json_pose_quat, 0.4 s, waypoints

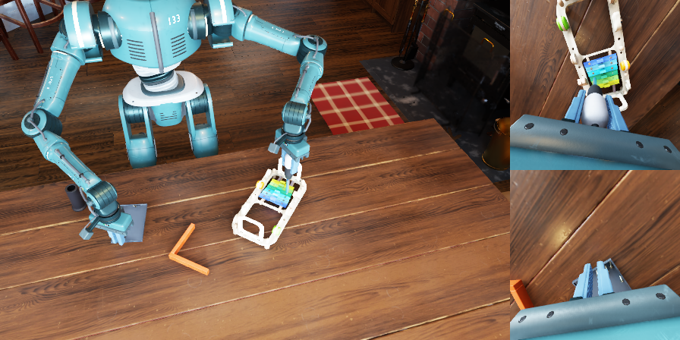R 535 -218 32, 0 -1 -100, -53 -85 1, 10. L 489 335 171, -1 1 -100, -95 -31 0, 34. Base. Camera 1309 -23 1074, -66 20 -72, 26 96 2
{"right": {"position": [0.535, -0.218, 0.032], "rotation": [0.004, 0.961, -0.277, 0.002], "gripper": 0.010}, "left": {"position": [0.489, 0.335, 0.171], "rotation": [0.003, -0.809, 0.588, 0.006], "gripper": 0.034}, "base": [0.000, 0.000, 0.000]}

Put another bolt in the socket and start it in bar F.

{"right": {"position": [0.535, -0.217, 0.031]}, "left": {"position": [0.489, 0.335, 0.169], "gripper": 0.000}}
